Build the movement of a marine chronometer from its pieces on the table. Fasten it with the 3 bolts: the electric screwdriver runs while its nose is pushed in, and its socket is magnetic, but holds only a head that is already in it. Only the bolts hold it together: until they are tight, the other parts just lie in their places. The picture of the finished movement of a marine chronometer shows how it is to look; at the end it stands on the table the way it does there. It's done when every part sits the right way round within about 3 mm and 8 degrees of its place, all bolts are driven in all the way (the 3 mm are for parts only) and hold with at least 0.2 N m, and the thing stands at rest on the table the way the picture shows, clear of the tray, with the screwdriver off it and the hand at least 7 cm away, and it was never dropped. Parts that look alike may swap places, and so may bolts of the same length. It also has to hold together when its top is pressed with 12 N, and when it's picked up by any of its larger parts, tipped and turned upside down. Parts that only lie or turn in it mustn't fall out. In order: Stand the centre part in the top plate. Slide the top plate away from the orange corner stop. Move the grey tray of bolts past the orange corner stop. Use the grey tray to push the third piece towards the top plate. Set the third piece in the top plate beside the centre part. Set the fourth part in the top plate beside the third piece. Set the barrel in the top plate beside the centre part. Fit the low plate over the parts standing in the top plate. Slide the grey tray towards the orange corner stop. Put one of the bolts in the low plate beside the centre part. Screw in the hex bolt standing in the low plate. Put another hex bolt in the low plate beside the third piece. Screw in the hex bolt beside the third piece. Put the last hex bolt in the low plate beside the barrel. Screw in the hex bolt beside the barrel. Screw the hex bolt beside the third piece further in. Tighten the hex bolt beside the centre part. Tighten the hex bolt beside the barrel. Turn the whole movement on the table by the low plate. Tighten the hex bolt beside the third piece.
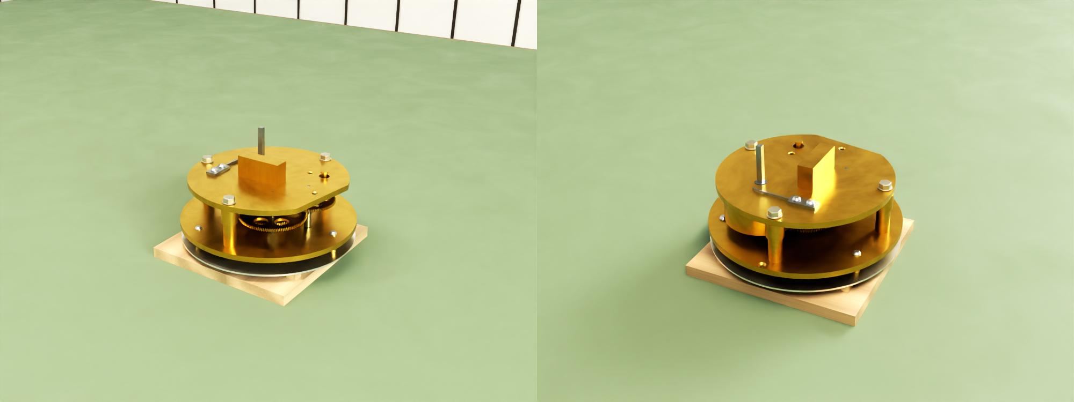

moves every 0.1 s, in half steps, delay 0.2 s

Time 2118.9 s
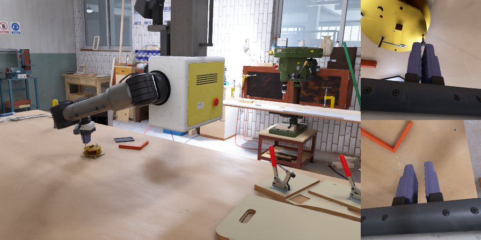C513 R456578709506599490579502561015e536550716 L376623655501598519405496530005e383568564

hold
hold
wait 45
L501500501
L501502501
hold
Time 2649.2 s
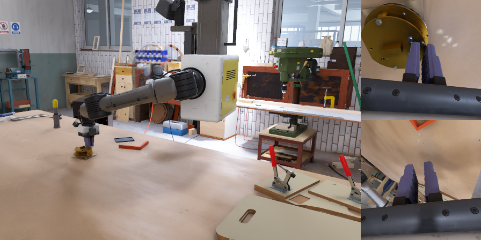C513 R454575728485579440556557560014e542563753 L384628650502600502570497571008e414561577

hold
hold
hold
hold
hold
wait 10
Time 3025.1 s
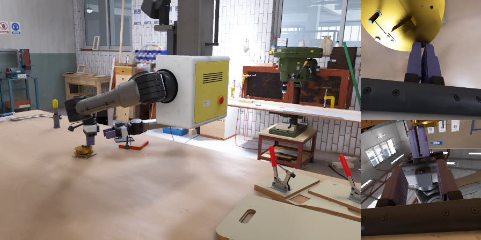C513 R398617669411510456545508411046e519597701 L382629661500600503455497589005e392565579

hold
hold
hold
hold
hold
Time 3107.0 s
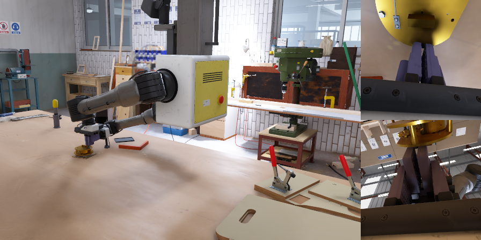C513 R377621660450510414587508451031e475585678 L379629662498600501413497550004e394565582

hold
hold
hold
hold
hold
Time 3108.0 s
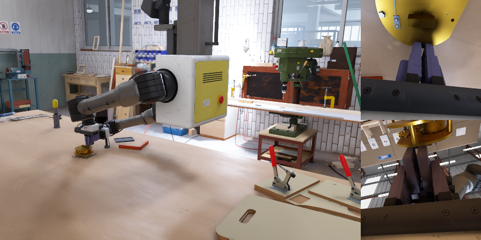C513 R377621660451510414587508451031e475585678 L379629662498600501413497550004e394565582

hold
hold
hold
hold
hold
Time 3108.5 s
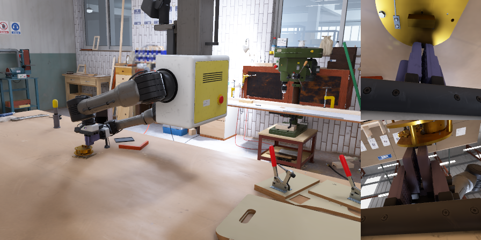C513 R377621660451510414587508451031e475585678 L378629662498600501413497550004e394565582

hold
hold
hold
hold
hold
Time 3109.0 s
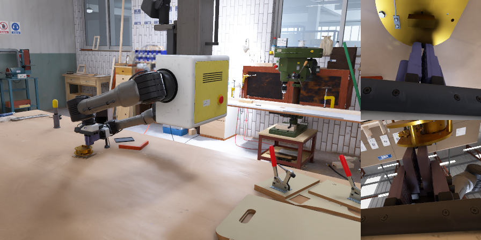C513 R377621660451510414587508451031e475585678 L378629662498600501413497550004e394565582

hold
hold
hold
hold
hold
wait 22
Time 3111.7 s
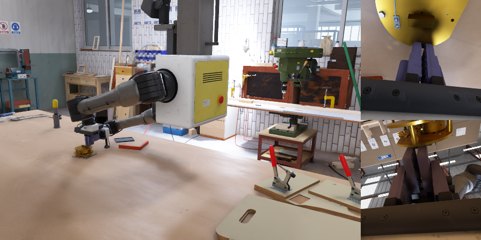C513 R377621661450510414587508451031e475585678 L378629662498600502413497550004e394565582

hold
hold
hold
hold
hold
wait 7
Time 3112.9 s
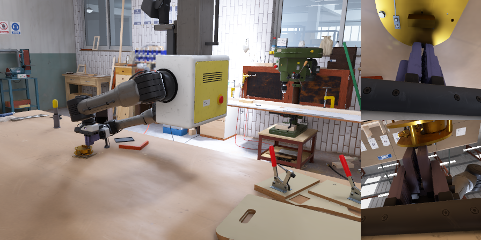C513 R377621661450510414587508451031e475585678 L378629662498600502413497550004e394565582

hold
hold
hold
hold
hold
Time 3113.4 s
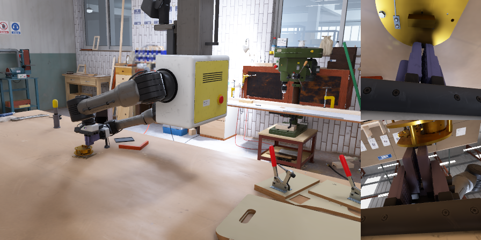C513 R377621661450510414587508451031e475585678 L378629662498600502413497550004e394565582

hold
hold
R501502499500504500500 L503534497501506499500
R503502500500518500500 L504534496501520499500
R504502499500530500500e569542545 L506534495501532499500
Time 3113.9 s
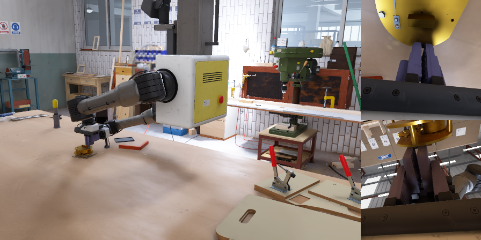C513 R377621661450510414587508451031e475585678 L378629662498600502414497550004e394565582

R504502499500534500500 L506534495501536499500
R503502497500534500500 L507534493503536497500
R503500497500536500500 L506534492503538497500
R503500497500536500500 L506534492501538499500
R503500497500536500500 L506532492501536499500
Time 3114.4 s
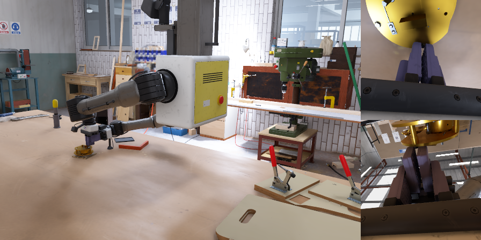C513 R378621661432510428573508432031e489594686 L380629662498600502427497569005e393565581

R501500499500534500500 L506532492500536497500
R501500499500534500500 L506534492500536497500e501508499
R501500499500530500500 L506534492500532497500
hold
hold
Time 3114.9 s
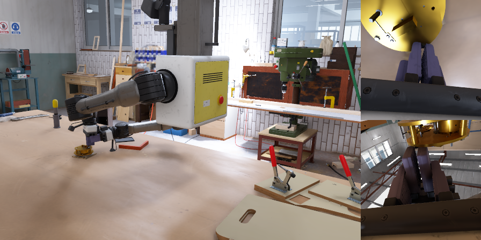C513 R379621660411510455546508411031e500599689 L381629661498600503455497589005e393564580

R501500501500500500500
hold
hold
L504534496500502497500
hold
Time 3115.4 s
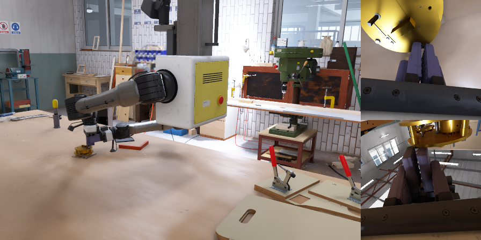C513 R379621660409510459542508410031e501599690 L381629661498600503459497591005e392564580

hold
hold
hold
hold
hold
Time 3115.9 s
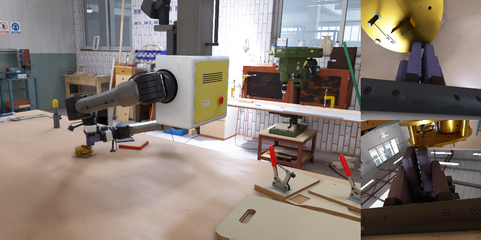C513 R379621660409510459542508409031e501599690 L381629661498600502459497591005e392564580

hold
hold
hold
hold
hold
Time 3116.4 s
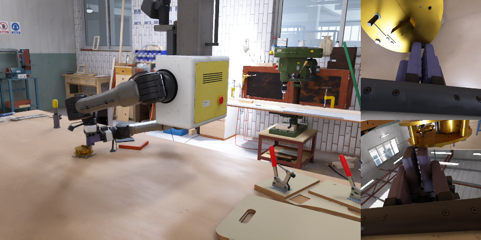C513 R379621660409510459542508409031e501599690 L381629661498600502459497591005e392564580

hold
hold
hold
hold
hold
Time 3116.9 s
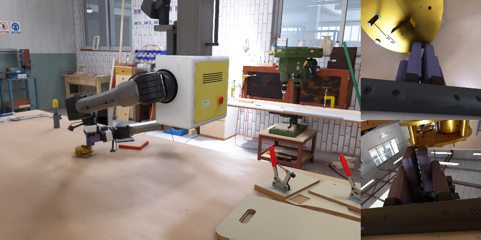C513 R379621660409510459542508410031e501599690 L381629661498600502459497591005e392564580

hold
hold
hold
hold
hold
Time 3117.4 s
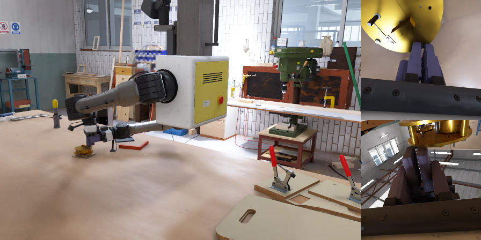C513 R379621660409510459542508410031e501599690 L381629661498600502459497591005e392564580

hold
hold
R501500501500500500515
hold
hold
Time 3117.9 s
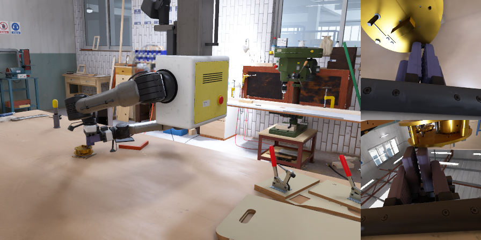C513 R379621660409510459542508410031e501599690 L381629661498600502459497591005e392564580

hold
hold
hold
R506500500
R517498506
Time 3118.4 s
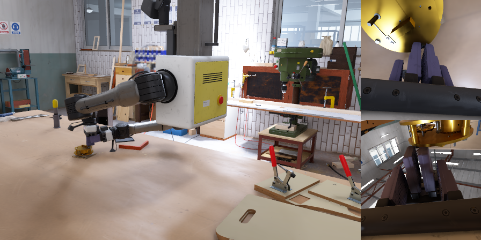C513 R379621660409510459542508409046e501599690 L381629661498600502459497591005e392564580

R529494514 L504532496
R539492521 L504530496
R542490521 L504528496
R542490518 L504526496
R536490515 L503524497
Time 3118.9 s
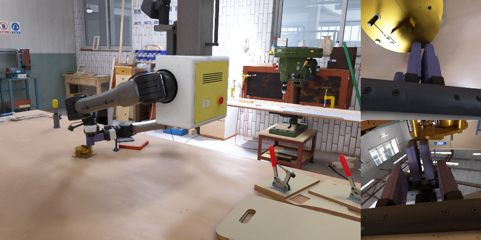C513 R385619663409510459542508410046e505598693 L382629661499600503459497591005e392564580

R525492512 L503522497
R510502502 L503518497
L503516497
L503514497
L501512499
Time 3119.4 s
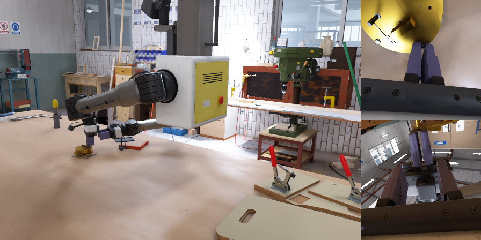C513 R390618666409510459542508409046e512596698 L382629661498600502459497591005e392564580

L501508499
L501506499
L501504499
L501502499
L500500500500502497514
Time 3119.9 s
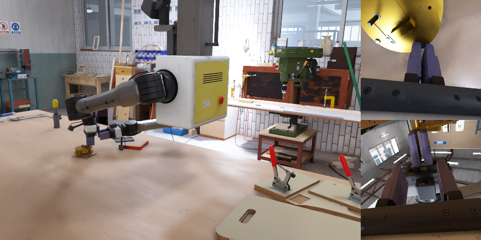C513 R390618666409510459542508410046e511597698 L382629661499600502459497591005e392564580

L500500500501500499504
L500500500501500499509
L500494500
L500488500
L500486500
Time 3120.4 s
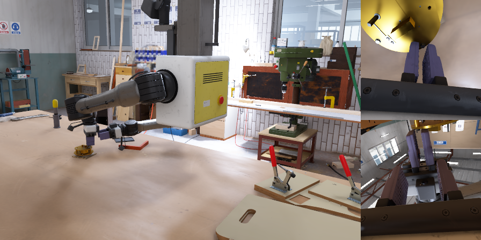C513 R390618666409510459542508410046e511597698 L382629661500600503460497592015e392564580

L500486500
L500486500
L500484500
L500484500
L499486501
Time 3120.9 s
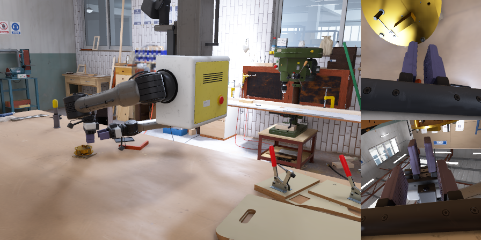C513 R390618666409510459542508410046e511597698 L382625661500600503460497592014e391562579

hold
L500498500
hold
hold
hold
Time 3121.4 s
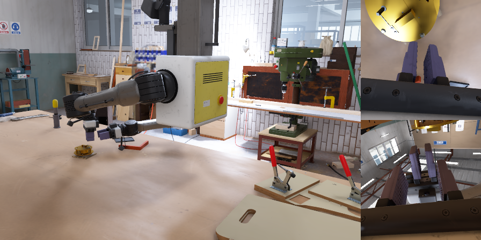C513 R390618666409510459542508410046e511597698 L381623661500600503460497592014e391561579

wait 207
L500500500500500500505
R500500503501496499500 L500500500500494500500
R500500508503490497500 L499500501500488500500
R498500515503480494500 L497498503500480500500
R496500520504474493500e479480506 L497498503500474500497
R496500523503470494500 L497498503500470500500
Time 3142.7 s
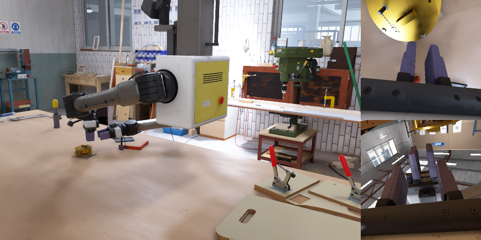C513 R390618666411512456545509411046e511596698 L381623661500600503456497590019e391561579

R499500525503466497500 L498498504500468500500
R499500525501466499500 L500498503500466500500
R498498527499466501500 L500498503500466500500
R496496525496468501500 L497498503500468500500
R498496521494470503500 L497498503500470500500
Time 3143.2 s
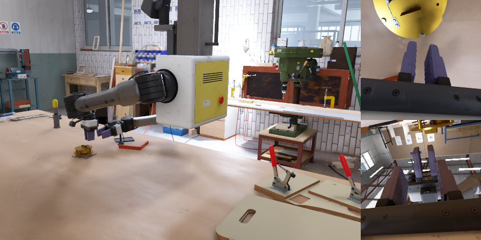C513 R389618672427516434568509427046e504592698 L380622662499600503433497574016e391561579

R499498517496476504500 L500500503500476500500
R500500511496482504500 L500500503500482500500e498494504
R501500504e478488494
hold
L500498500500500500500
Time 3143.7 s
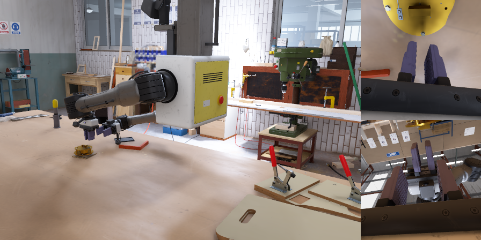C513 R388618677444512418583508444046e491588693 L379622662498600503418497557016e392561580

hold
hold
hold
R499500501
hold
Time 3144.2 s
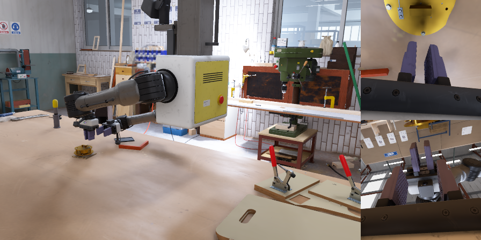C513 R389617677445511417584508446046e490587693 L379622662498600502416497555016e392560580

hold
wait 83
L500502500500500500497
L500508500500498500500
L500512500
L501516499500496500500
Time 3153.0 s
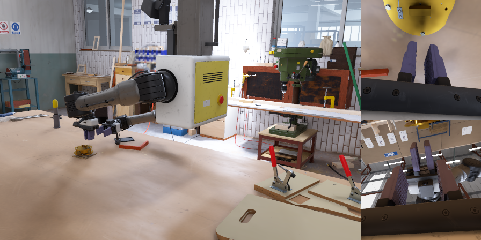C513 R388617678445511417584508446046e490587693 L379622663498600503416497555016e392560580

L501516499
L500518500500498500500
L499516501500498500500
L499514501500498500497
L500510500501498501500
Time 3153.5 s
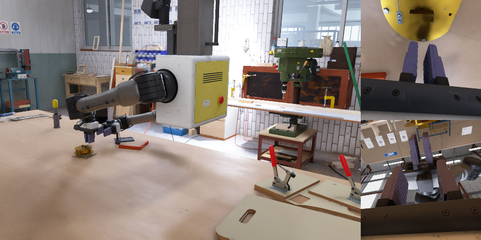C513 R388618678445511417584508446046e490587693 L379626662498600502415497553013e393563581

L500508500
hold
L500504500
L500504500500500500497
L500504500500500500507
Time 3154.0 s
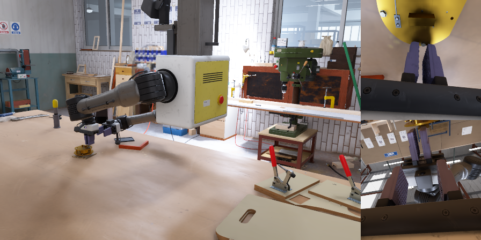C513 R388618678445511417584508446046e490587693 L379628662497600503414496552010e393564581

L500502500500500500497
hold
hold
L500500500500500500497
hold
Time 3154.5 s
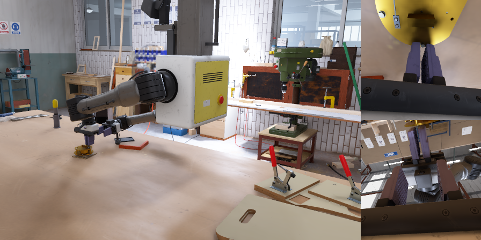C513 R388618678445511417584508446046e490587693 L379629663497600503414496552007e393564581

hold
hold
L500500500500500500507
hold
hold
hold
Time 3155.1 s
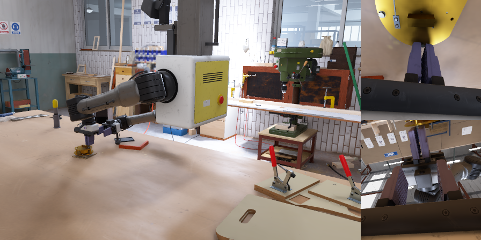C513 R388617678445511417584508446046e490587693 L379629663497600503414496552005e393564581

hold
hold
hold
hold
hold
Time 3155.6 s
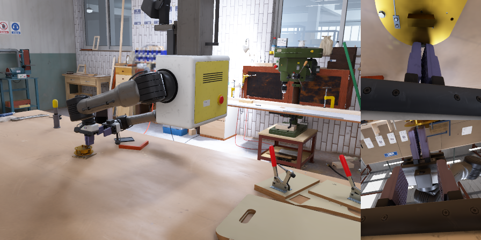C513 R388617678445511417584508446046e490587693 L379629663497600503414496552005e393564581

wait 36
L500500500500500500490
R495504491500498500500 L500502500
R485508478500496500500
R479510465500496500500 L500506500
R476510462500496500500 L500508500
R480510467500496500500 L500512500
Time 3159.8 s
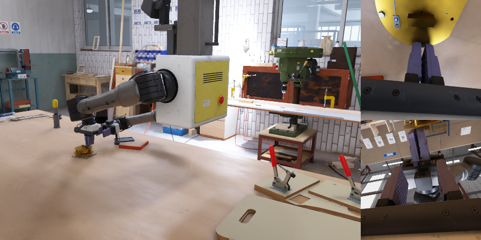C513 R388618676446511416584508447046e488587691 L379629663497600503414496552005e393564581

R481506474500496500500 L500514500
R485504478 L500516500500500500500
R486502483 L500518500
R489502485
R491500487
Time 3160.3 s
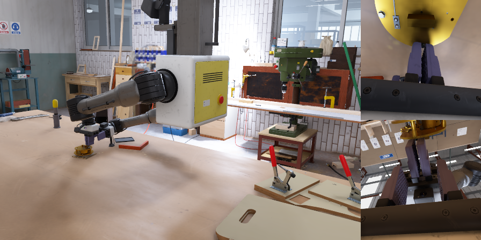C513 R382620668449511414586508450046e481586684 L379629663497600503414496551005e394565582

R491498484
R491498484
R489500485
R491502487
R493500490
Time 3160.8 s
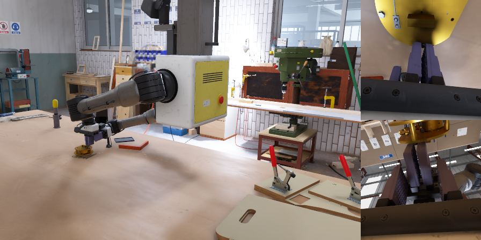C513 R379620663449511414586508450046e478586681 L379629663498600502414497551005e394565582

hold
hold
hold
hold
hold
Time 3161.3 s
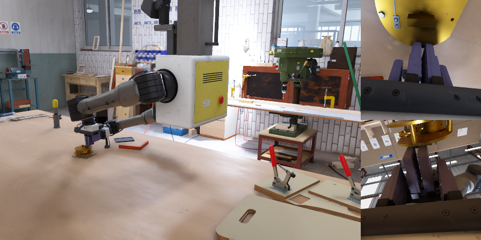C513 R377621661449511414586508450046e476586679 L379629663497600502414497551005e394565582

hold
hold
hold
hold
hold
